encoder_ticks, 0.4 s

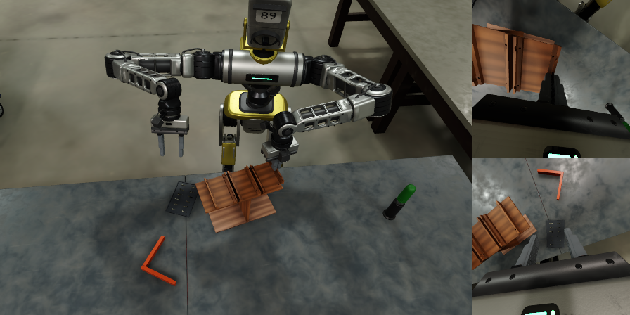R joints 119 75 -98 127 -92 85 52, 408 -291 1062, 42 0 -91, 0 -100 0, 50. L joints 111 26 -104 107 -73 81 -79, 390 60 990, 0 0 -100, -40 92 0, 3. Torso joints 393. Base. Camera 1067 -77 1880, -62 0 -78, -4 100 3
3399,2902,928,3493,1000,3020,2641,50,3307,2342,869,3267,1212,2967,1153,3,393,0,0,2048

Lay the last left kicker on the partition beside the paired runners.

3398,2899,928,3492,999,3022,2643,50,3297,2342,863,3265,1202,2960,1151,0,393,0,0,2048
